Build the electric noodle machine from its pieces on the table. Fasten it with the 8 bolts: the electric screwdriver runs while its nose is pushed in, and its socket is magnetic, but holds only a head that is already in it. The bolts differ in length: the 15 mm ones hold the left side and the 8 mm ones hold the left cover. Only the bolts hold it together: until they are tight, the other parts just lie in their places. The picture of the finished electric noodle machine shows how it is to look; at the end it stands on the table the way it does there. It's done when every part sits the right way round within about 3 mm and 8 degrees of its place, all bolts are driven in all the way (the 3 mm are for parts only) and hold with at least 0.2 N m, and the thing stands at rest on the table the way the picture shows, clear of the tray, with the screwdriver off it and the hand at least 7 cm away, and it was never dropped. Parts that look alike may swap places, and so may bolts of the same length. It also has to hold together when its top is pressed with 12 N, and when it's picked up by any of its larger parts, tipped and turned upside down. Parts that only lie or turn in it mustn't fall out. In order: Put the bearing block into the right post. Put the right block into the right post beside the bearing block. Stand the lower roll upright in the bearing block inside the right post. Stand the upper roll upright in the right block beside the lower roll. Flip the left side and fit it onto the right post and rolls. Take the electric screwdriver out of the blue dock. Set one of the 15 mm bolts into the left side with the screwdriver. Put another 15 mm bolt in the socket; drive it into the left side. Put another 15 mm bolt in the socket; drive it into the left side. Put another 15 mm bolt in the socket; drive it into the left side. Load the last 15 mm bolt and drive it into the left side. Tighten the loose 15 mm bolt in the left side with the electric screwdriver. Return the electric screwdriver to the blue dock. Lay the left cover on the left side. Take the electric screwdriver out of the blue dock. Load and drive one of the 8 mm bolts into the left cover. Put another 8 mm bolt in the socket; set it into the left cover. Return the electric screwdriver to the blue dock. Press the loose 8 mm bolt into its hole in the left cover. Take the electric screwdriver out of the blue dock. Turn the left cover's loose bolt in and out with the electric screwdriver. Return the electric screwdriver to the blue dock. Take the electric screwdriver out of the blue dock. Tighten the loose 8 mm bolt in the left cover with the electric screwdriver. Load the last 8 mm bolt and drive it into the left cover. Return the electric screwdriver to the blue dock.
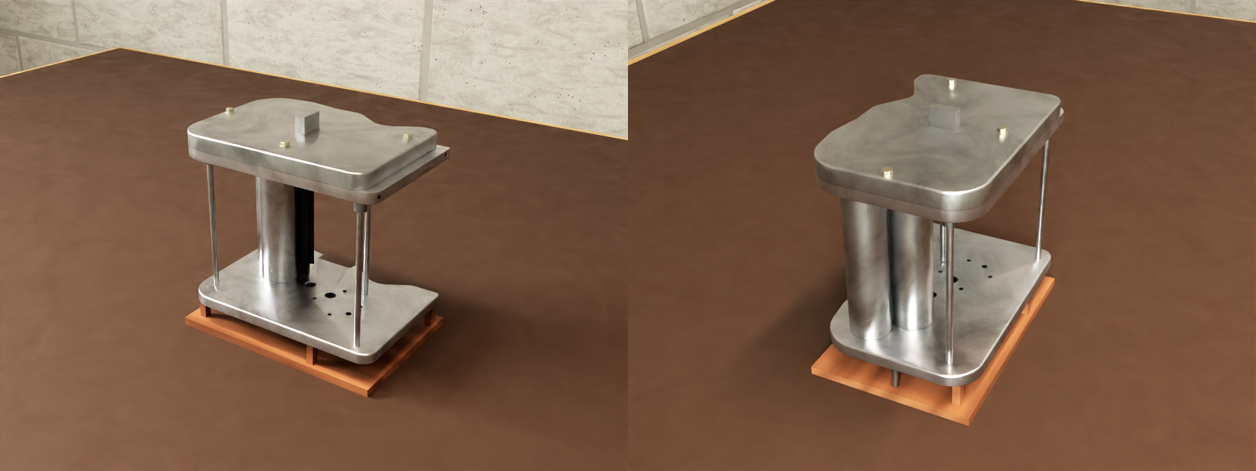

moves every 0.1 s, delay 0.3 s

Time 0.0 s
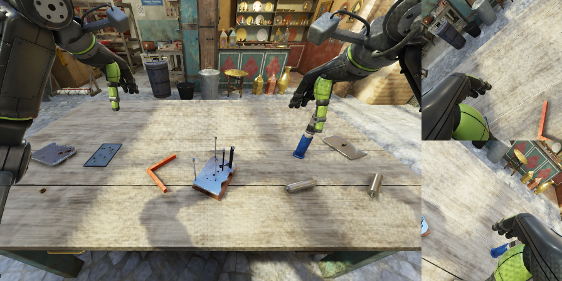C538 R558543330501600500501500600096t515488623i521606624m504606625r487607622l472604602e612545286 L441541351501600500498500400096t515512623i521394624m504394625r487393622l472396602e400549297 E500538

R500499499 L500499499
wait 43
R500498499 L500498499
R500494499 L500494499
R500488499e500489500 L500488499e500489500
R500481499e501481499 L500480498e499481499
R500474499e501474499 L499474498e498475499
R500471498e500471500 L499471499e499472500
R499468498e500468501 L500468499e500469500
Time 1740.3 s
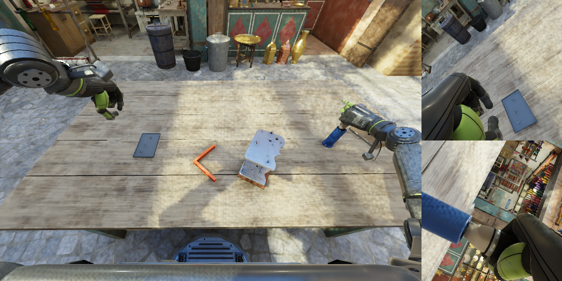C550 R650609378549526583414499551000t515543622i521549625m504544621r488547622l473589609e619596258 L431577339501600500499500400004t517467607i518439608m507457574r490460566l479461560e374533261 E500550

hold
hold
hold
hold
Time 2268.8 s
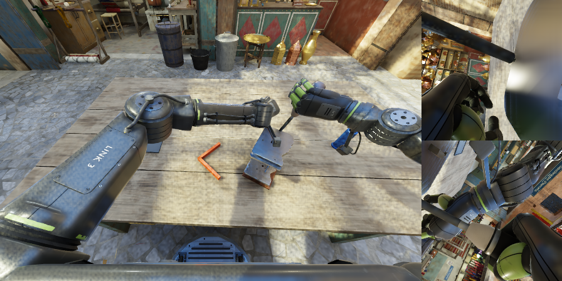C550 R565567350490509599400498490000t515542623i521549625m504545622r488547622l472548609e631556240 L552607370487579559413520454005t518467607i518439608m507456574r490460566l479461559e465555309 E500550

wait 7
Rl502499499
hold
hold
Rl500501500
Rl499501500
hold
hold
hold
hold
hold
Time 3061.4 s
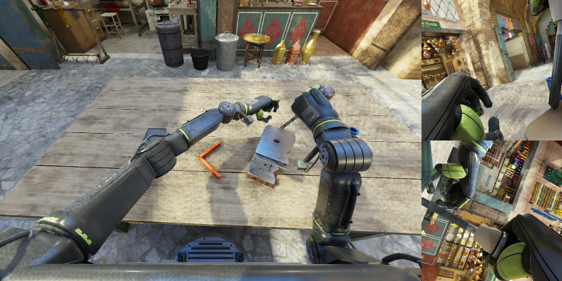C550 R576569346565515575428478566000t515542623i521549624m506544622r488547622l472548609e576625256 L564604371575566504444566451007t518469606i518437608m506457574r491460566l479461560e461585306 E500550

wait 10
Rl500501501
hold
hold
Rl500499499
hold
hold
hold
hold
hold
hold
hold
hold
Rl501500501
hold
Rl501500500
hold
hold
hold
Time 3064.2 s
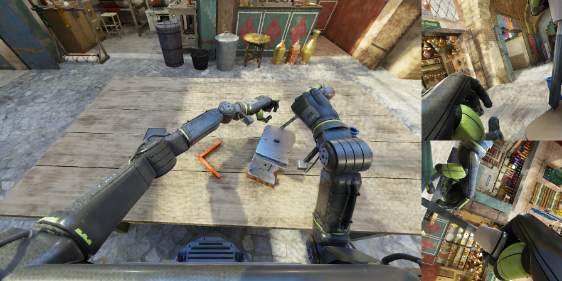C550 R576569346565516575428478566000t515542623i521549624m506544622r488547622l472548609e576625256 L564604371575566504444566451007t518469606i518437608m506457574r491460566l479461560e461585306 E500550

hold
hold
hold
hold
hold
hold
hold
Rl499500500
hold
hold
Rl501500500
hold
hold
hold
hold
hold
hold
hold
hold
hold
hold
hold
hold
hold
hold
hold
hold
hold
hold
hold
hold
hold
hold
hold
Rl499500500
hold
hold
Rl501500500
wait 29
R499498499
R499496498
R498496499501495498500
R497495500502489496500
R497496499502486495500
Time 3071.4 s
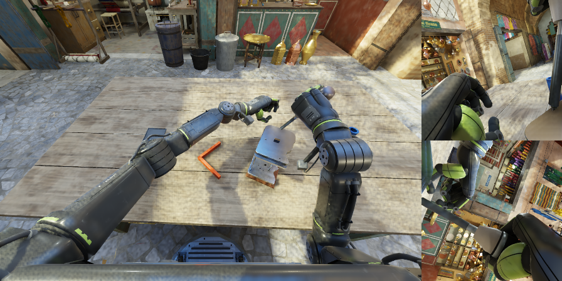C550 R576569346565516575428478566000t515542623i521549624m506544622r488547622l472548609e576625256 L564604371575566504444566451007t518469606i518437608m506457574r491460566l479461560e461585306 E500550

R497497499502485495500
R496498500502485495500e533487483
R496498500502486495500
R497497499501491497500
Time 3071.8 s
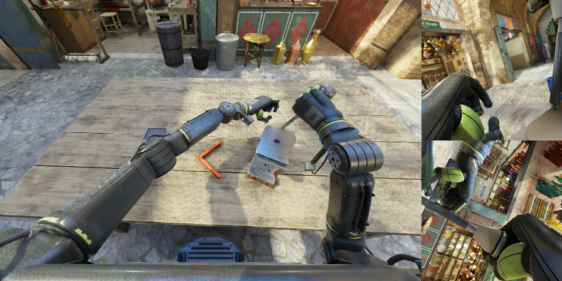C550 R575568347553510584418482554000t515542623i521549624m506544622r488547622l472548609e589621249 L565604371575566504444566451007t518469606i518437608m506457574r491460566l479461560e461585306 E500550

R499497499500496499500
hold
hold
hold
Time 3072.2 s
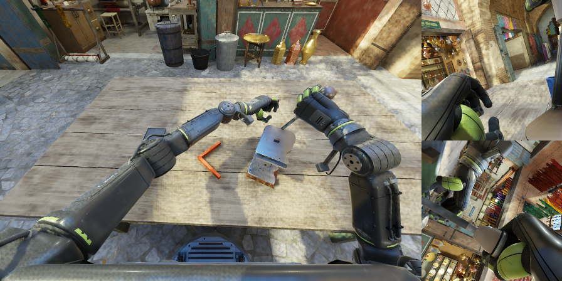C550 R573567347539505592409485540000t515542623i521549624m506544622r488547622l472548609e597617245 L564604371575566504444566451007t518469606i518437608m506457574r491460566l479461560e460585306 E500550

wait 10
Rl499499500
Rt504525488
hold
Rl501500500
hold
hold
hold
hold
hold
hold
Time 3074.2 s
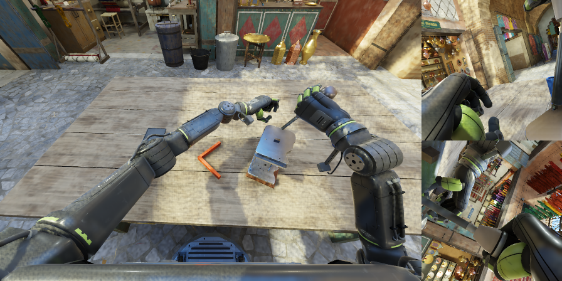C550 R573567347538505592409485539000t515542623i521549624m506544622r488547622l472548609e598616244 L564604371575566504444566451007t518469606i518437608m506457574r491460566l479461560e460585306 E500550

hold
hold
hold
hold
hold
hold
hold
hold
hold
hold
hold
hold
hold
hold
hold
Rt503525488
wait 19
R498498499
R497498500
R496498500
hold
hold
hold
hold
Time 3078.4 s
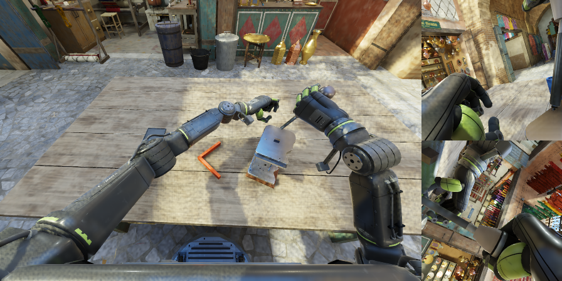C550 R572567348538505592409485539000t515542623i521549624m506544622r488547622l472548609e597617245 L564604371575566504444566451007t518469606i518437608m506457574r491460566l479461560e460585306 E500550

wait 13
Rt503524489
hold
hold
hold
hold
hold
hold
hold
hold
hold
Rl500499500
hold
hold
hold
hold
hold
hold
hold
hold
Rl501500499
hold
hold
hold
Rl499500500
hold
hold
hold
hold
Rl501500500
hold
hold
hold
Rl499500500
hold
hold
Rt503525488
Rl501500500
hold
hold
hold
Rl499500500
hold
R500498499
hold
R500498499l501500500
hold
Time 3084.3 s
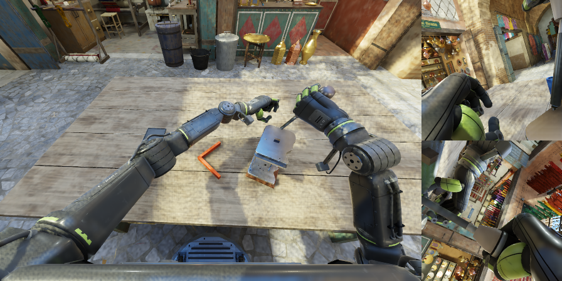C550 R572567348538505592409485539000t515542623i521549624m506544622r488547622l472548608e597617245 L564604371575566504444566451007t518469606i518437608m506457574r491460566l479461560e460585306 E500550

hold
hold
hold
hold
hold
hold
Rl499500500
hold
hold
hold
Rl501500500
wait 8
Rl499500500
hold
hold
hold
Rl501500500
hold
hold
hold
hold
hold
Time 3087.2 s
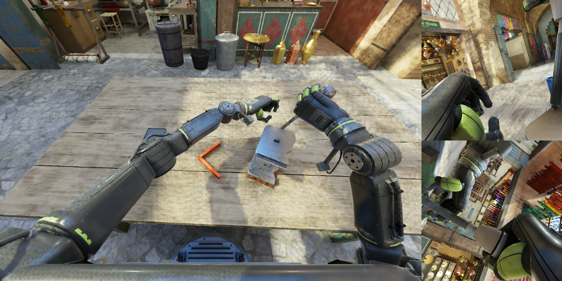C550 R573567348538505592409485539000t515542623i521549624m506544622r488547622l471549609e597616245 L564604371575566504444566451007t518469606i518437608m506457574r491460566l479461560e460585306 E500550

hold
hold
hold
hold
hold
hold
hold
Rl499500501
hold
hold
Rl501499499
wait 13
Rl500501501
hold
hold
Rl500499500
hold
hold
hold
R498499499l501500499
hold
hold
R499499499
hold
